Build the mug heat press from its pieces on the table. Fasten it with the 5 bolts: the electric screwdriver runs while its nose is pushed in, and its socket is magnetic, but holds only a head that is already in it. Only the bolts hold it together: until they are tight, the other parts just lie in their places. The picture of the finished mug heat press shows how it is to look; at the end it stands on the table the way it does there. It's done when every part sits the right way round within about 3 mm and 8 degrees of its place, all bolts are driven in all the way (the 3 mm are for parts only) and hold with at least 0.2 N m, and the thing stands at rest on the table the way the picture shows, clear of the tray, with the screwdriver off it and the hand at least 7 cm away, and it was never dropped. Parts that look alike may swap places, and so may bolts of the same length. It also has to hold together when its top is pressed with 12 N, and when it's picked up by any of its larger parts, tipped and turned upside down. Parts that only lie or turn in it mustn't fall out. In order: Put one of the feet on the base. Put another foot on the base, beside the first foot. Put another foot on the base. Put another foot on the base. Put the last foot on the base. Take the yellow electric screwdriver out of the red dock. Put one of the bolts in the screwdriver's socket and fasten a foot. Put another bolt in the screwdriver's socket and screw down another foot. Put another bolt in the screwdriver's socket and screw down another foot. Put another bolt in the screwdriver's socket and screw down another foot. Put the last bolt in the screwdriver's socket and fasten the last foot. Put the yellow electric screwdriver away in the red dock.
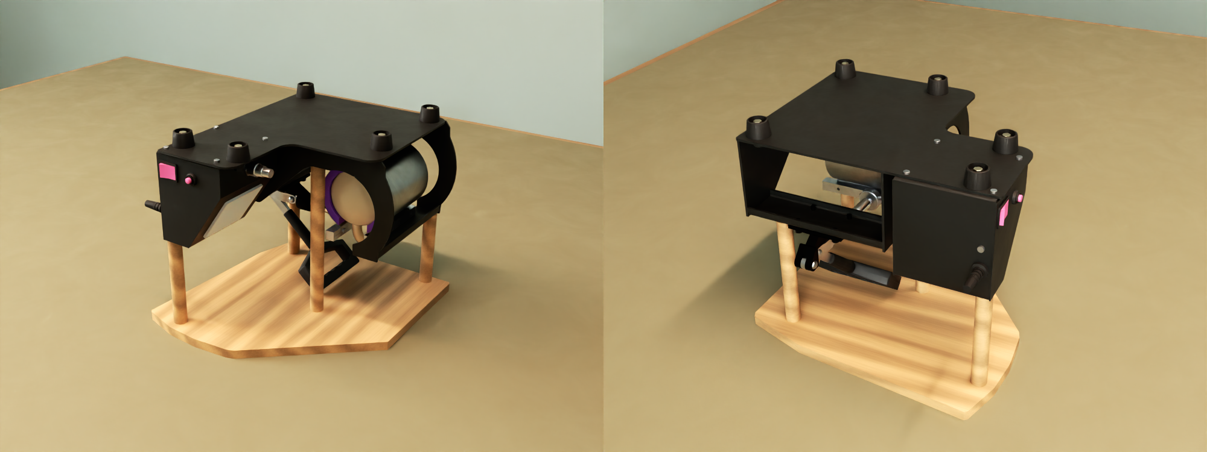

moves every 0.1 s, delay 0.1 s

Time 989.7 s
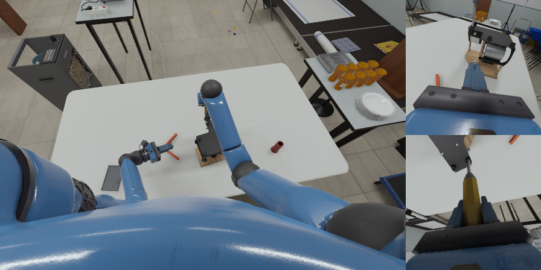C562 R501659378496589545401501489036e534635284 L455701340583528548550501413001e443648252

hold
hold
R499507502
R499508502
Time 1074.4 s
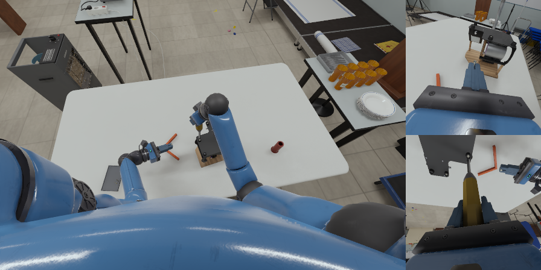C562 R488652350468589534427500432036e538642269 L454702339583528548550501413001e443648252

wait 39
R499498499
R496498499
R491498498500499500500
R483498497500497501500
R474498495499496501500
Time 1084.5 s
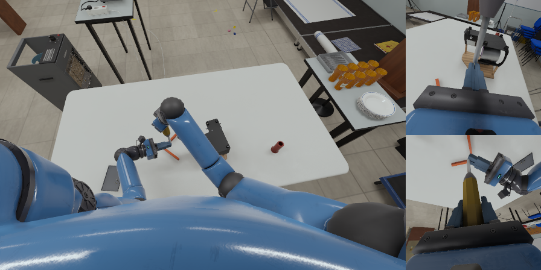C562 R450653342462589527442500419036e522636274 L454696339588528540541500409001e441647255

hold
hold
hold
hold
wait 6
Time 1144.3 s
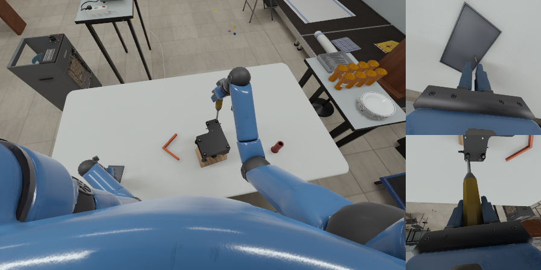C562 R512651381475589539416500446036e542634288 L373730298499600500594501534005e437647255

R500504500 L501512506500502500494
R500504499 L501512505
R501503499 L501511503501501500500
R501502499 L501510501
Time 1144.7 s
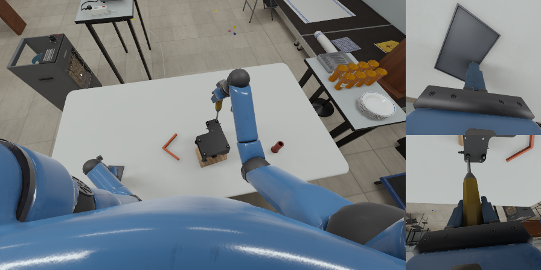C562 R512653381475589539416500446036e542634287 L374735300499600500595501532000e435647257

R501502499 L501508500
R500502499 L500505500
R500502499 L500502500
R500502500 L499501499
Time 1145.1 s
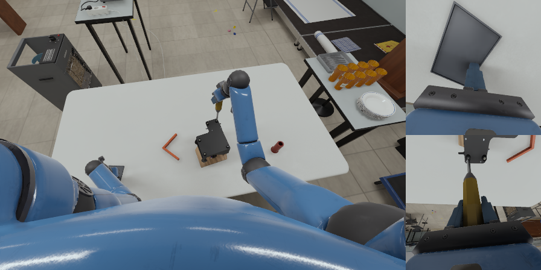C562 R512655381475589539416500447036e542635287 L374738301499600501595501532000e433647258

R500503500 L498501499
R500504500 L496501499
R500505500500500500500 L494500499
R500505500 L492501498
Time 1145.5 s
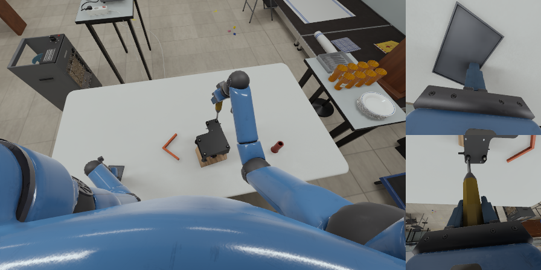C562 R512655381475589539416500446036e542635287 L372738300499600501595501532000e432646258

L491501498
R500500500 L492501498
L491501498
L492501498
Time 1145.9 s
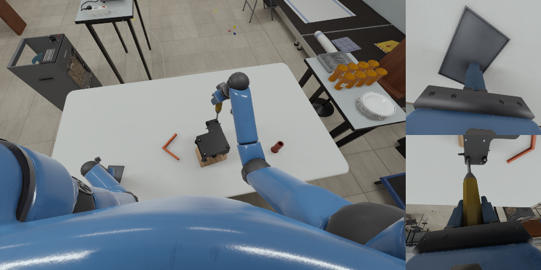C562 R512657381475589539416499446036e542635286 L369738299499600501595501532000e430646259

L494501498
L496501499
L498499500
L500497500
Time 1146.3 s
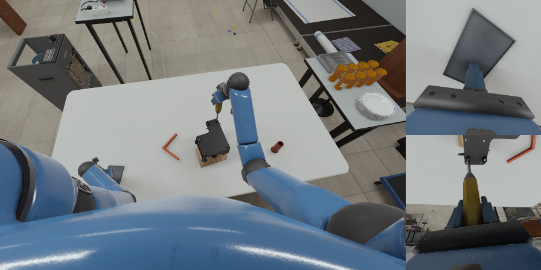C562 R513657381475589539416500446036e543635286 L367737299499600501595500532000e429646260

L500493500499500500514
L500488500500500500508
L500484500500500500512
L500483500
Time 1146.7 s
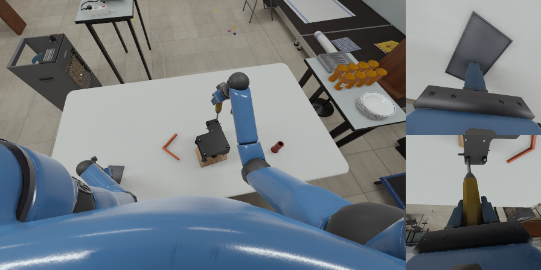C562 R513657381475589539416500446036e543635286 L367733299499600500595501532013e430646259

L500484500
L500490500
hold
hold
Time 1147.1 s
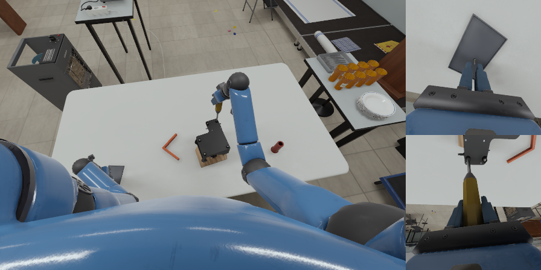C562 R513657381475589539416500446036e543635286 L367728299499600500595501532012e432646258

hold
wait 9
R500499500
R500502500
R500503500
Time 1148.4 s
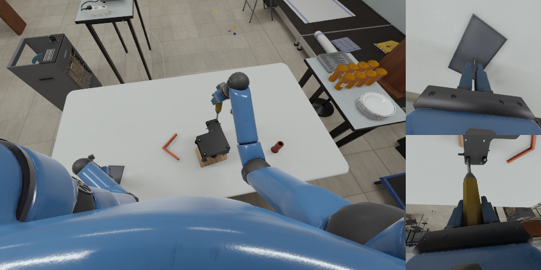C562 R512657381475589538416500447036e543635286 L367728299499600500595501532012e431646258

R500504500
R500505500
hold
hold
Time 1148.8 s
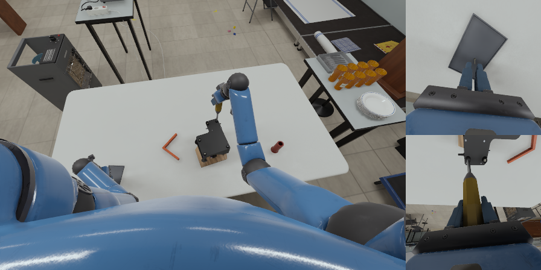C562 R512657381475589539416500446036e543635286 L367728299499600500595501532012e432646258

hold
hold
hold
hold
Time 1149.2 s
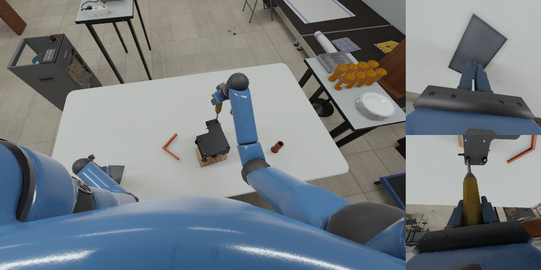C562 R512657381475589539416500446036e543635286 L367728299499600500595501532012e431646258

R500504500
hold
R500505500 L500500500500499500500
L501500499499496499500
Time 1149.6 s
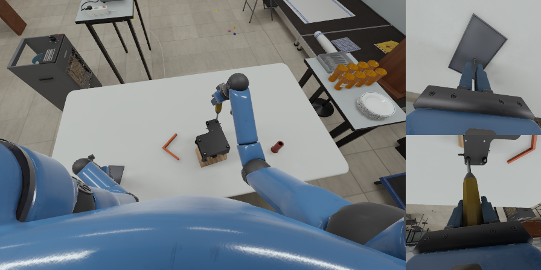C562 R512658381475589539416500446036e543635286 L367728299499600500595501533012e431646258

L504501498497491498500
L505501497495486498500
R501505501 L505501497494484497500
L505501497494484497500
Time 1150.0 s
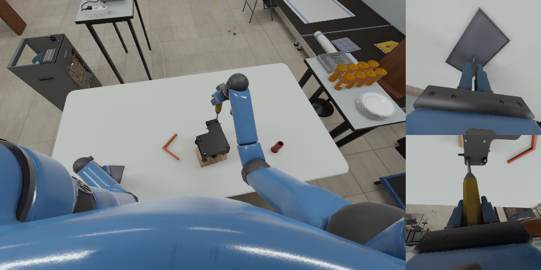C562 R512658381475589539416500446036e543635286 L369729298503600494587500550012e430646260

R500505500 L504501497495486498500
R500505500 L503501498496491498500
L502500499498495499500
hold
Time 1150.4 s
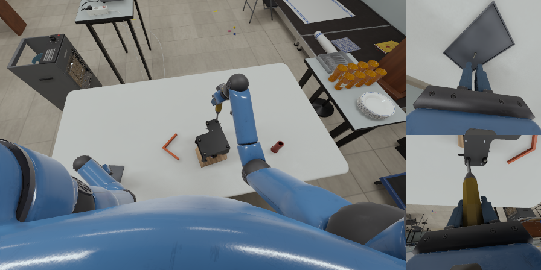C562 R513658381475589539416500446036e543635286 L370729297507599490578501562012e428645261

hold
hold
R500505501
hold
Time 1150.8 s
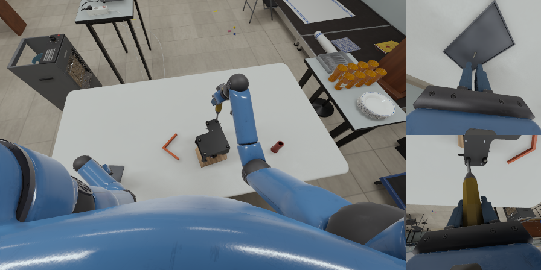C562 R512658381475589539416500446036e543635286 L370729297507599490578501563012e429645261

hold
R500505500
hold
R501506500
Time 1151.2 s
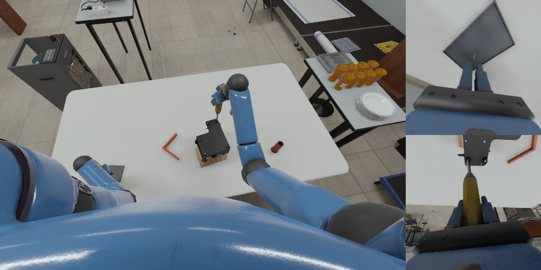C562 R512658381475589539416500446036e543635286 L370729297507599490578501563012e429645261

hold
hold
hold
hold
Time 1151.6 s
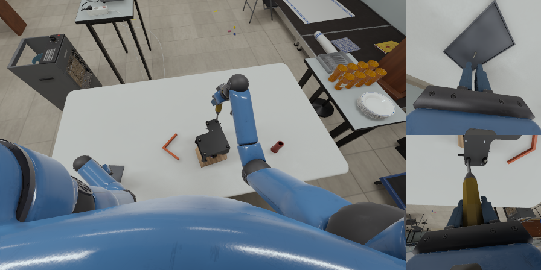C562 R513659381475589539416500446036e543635286 L370729297507599490578501563012e429645261

R500506501
hold
hold
hold
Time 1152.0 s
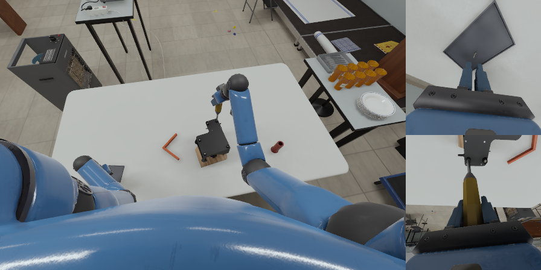C562 R513659382475589539416500446036e543635286 L370729297507599490578501563012e429645261

hold
R500506500
hold
hold
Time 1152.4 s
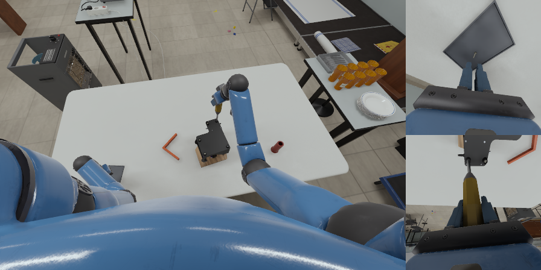C562 R512659382475589539416500446036e543635286 L370729297507599490578501563012e429645261

hold
hold
hold
hold
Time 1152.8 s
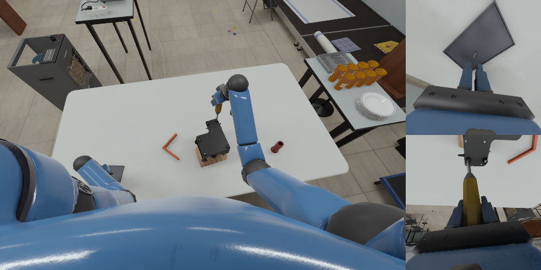C562 R512659381475589539416500446036e543636286 L370729297507599490578501563012e429645261

hold
R501506500
hold
hold
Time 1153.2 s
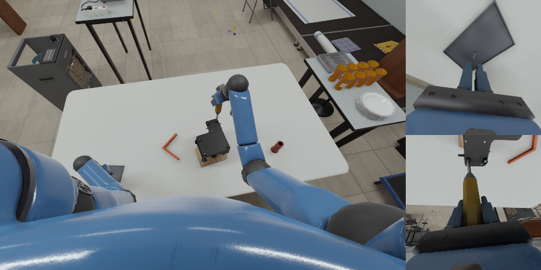C562 R513659381475589539416500446036e543636286 L370729297507599490578501563012e429645261

hold
hold
R500506501
hold
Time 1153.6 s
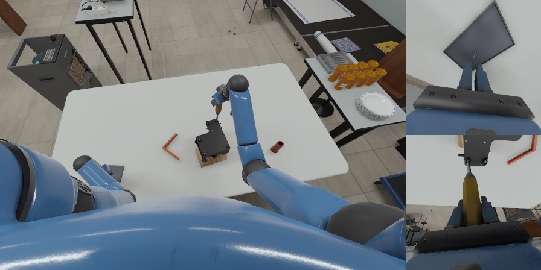C562 R513659382475589538416500446036e543635286 L370729297507599490578501563012e429645261

hold
hold
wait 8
L500501501500501500500
L499503501500503500503
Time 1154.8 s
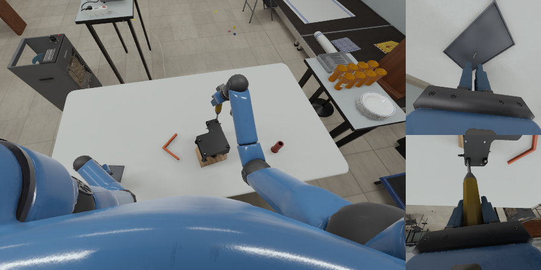C562 R513659382475589539416500446036e543635286 L370729297507599490578501562012e429645261

L499507501499505500500
L499511501499507500497
L499513501500508500500
L499512501500507500500
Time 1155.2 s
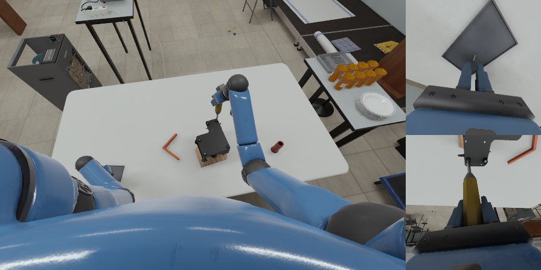C562 R513659382475589539416500446036e543635286 L370734297506599488584501554015e427645263

L499511501500505500500
L500510502
L500508501
L500505501
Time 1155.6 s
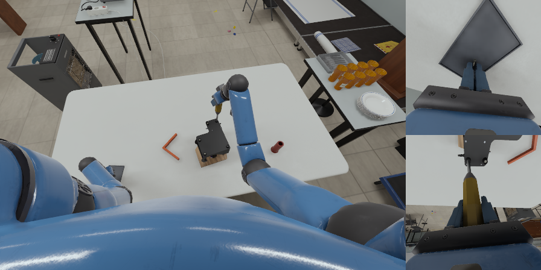C562 R513659382475589539416500446036e543635286 L370738297506599488586501550008e425644264

hold
L500501500
L500501500500500500492
hold
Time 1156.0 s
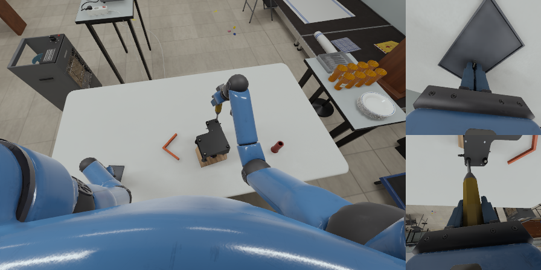C562 R512659382475589539416500446036e543635286 L369739297506599488586501550008e424644264

hold
hold
hold
hold
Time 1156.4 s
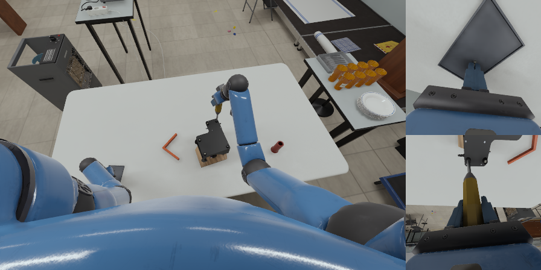C562 R512659382475589539416500446036e543635286 L369739297506599488586501550002e424644264

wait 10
R500507500
hold
hold
hold
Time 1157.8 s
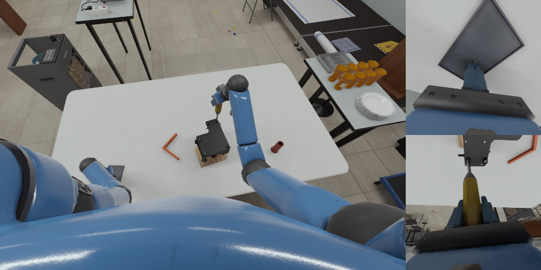C562 R512659382475589539416500446036e543636286 L369739297506599488586501550001e424644264

hold
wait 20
L500498500
L500495500
L502491502501501500500
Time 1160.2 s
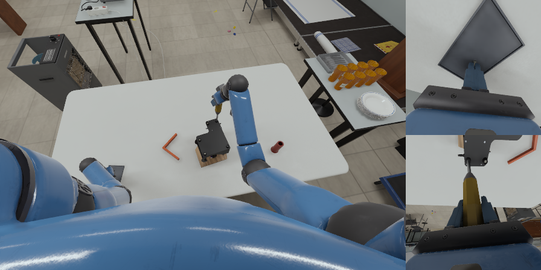C562 R513659382475589539416500446036e543636286 L369738297506599488586501550001e425644264

L506487505503503498500
L513484508506506496500
L520482513510510495500
L531484518514514492500
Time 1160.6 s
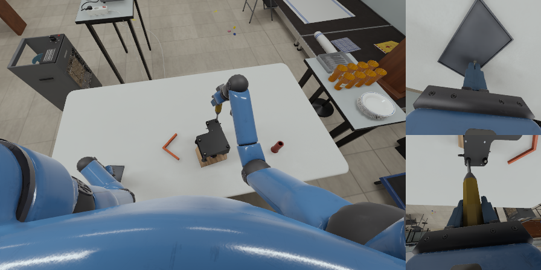C562 R513659382475589539416500446036e543636286 L373732299509599495590494544001e431646260

L540487523519518490500
L545488526522520489500
L547487528523521489500
L546486528524521490500
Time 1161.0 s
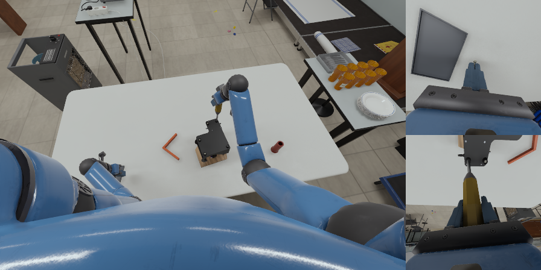C562 R512659382475589539416500446036e543636286 L390726309524595518595473514001e439647254

L545486526524520491500
L545487525524519491500
L546486524524519492500
L546484523524518492500
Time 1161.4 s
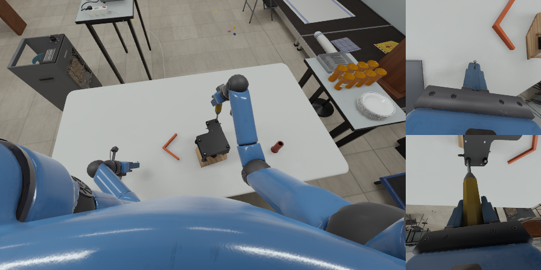C562 R512659382475589539416500446036e543636286 L410720321544581539589464474001e444648251

L546483522525518492500
L545482522525518493500
L545482521525517493500
L544482519524516493500
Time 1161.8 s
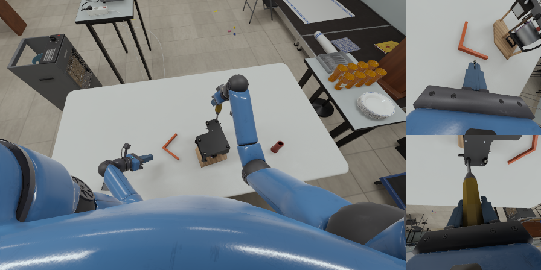C562 R512659382475589539416500446036e543636286 L430712330563559550574472439001e445648249

L544482517524516494500
L540483515522514494500
L533486513519511495500
L524489510514508496500
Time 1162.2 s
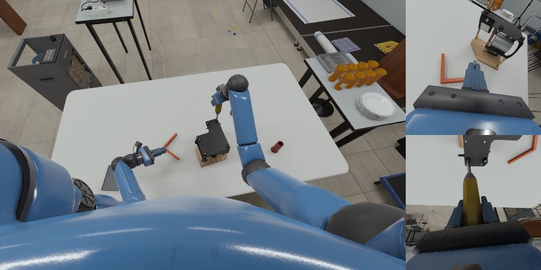C562 R512659382475589539416500446036e543636286 L448705337579536550556491418001e444648251

L516493507509506498500
L509496504505503499500
L504499502502501499500
hold
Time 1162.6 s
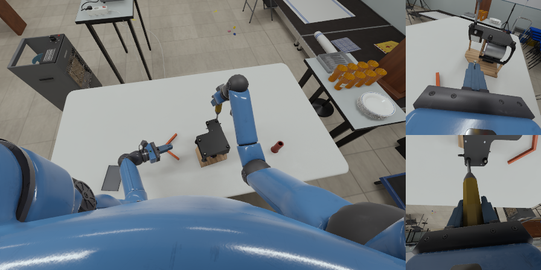C562 R512659382475589539416500446036e543636286 L454702339583528548550501413001e443648252

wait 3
R500506500
R501505500
R500503500 L500500501
R500500501
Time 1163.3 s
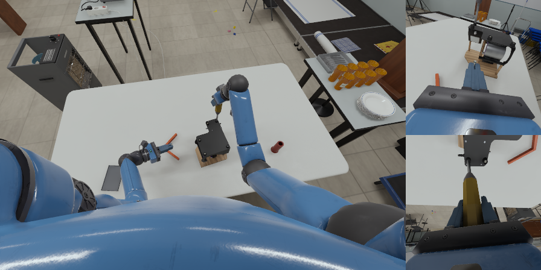C562 R513659381475589539416500446036e543636286 L455702339583528548550500413001e443648252

R500497500
R500494500
R500490500
R500483500
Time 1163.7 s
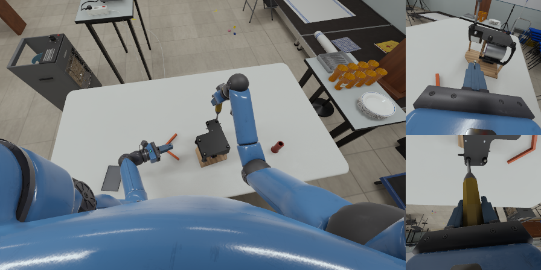C562 R512657381475589539416500447036e543635286 L454702339583528548550500413001e443647252

R500483499
R500489498
R500493499
hold
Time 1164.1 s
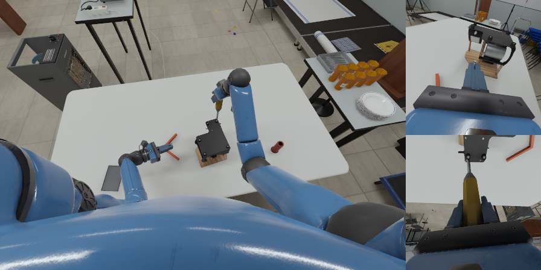C562 R512652381475589539416500446036e542634288 L454702339583528548550500413001e443648252

hold
hold
hold
hold
hold
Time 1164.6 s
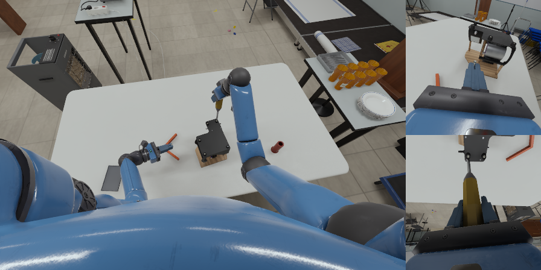C562 R512652381475589539416500446036e542634288 L454702339583528548550500413001e443648252

hold
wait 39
R498498498
R494498495500498500500
R488498492500496500500
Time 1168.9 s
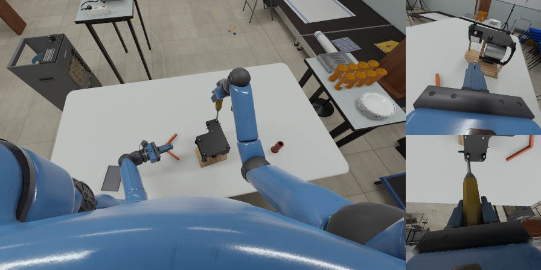C562 R512652381475589539416500446036e542634287 L454702339583528548550500413001e443648252

R480498488500494500500
R471497482499492500500
R464497477499490500500
R459497474500488500500
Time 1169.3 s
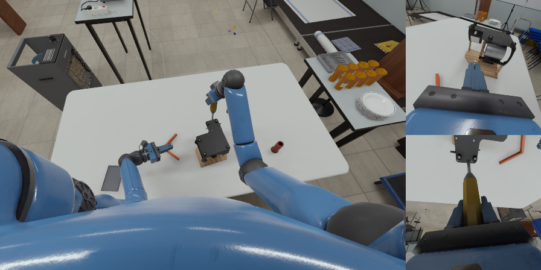C562 R501651375471589535422499438036e538635285 L454702339583528548550500413001e443647252

R456496472500487500500
R454497471499487500500
R455500472499487500500
R456501473500487500500
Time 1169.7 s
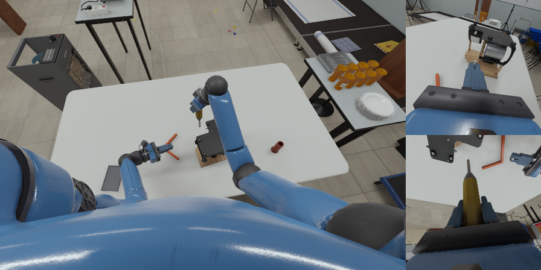C562 R482651362465589529435499424036e532636281 L454702339583528548550500413001e443648252

R456501473500487500500
R457501472500488500500
R458501472500488501500
R462501474500489501500
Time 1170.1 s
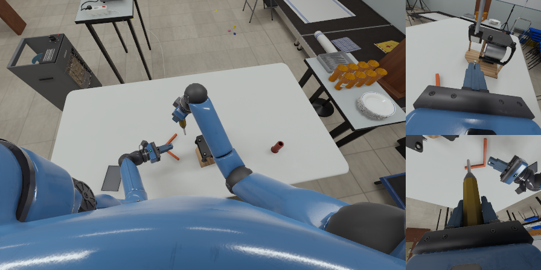C562 R463652350461589522451500413036e526636278 L455702339583528548550500413001e443648252

R468500479500491501500
R477499485500494501500
R485499490500496500500
R493500495500497500500
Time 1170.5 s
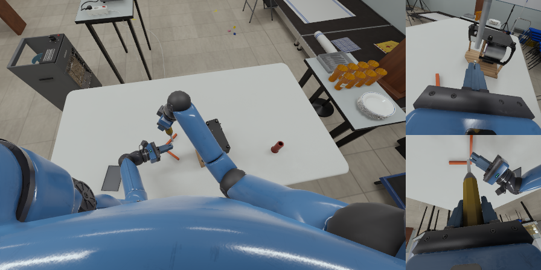C562 R450653342457589517461499408036e522635277 L455702339583528548550500413001e443648252

R498499498
hold
hold
hold
hold
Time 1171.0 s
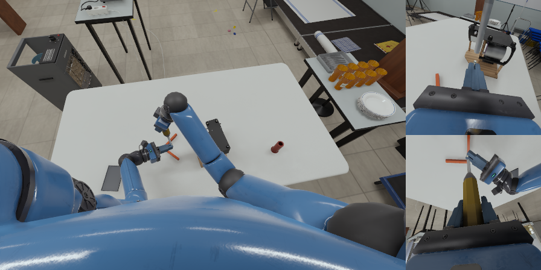C562 R449653341457589516463499407036e522635276 L455702339583528548550500413001e443648252

R500499499
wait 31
L500499500
L500497500
L499495500
L498493499
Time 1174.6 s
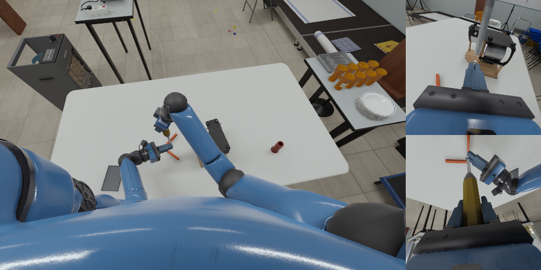C562 R449653341457589516463499407036e522635276 L454701339583528548550500413001e443648252

L498492499
L499492499
L499492500
L499493500
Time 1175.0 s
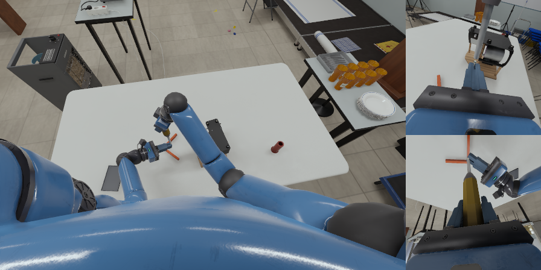C562 R449653341457589516463499407036e522635276 L454698339583528548550500413001e444648251

L499495500
L500497500500501500500
L500497500500502500500
L500498500500503500500
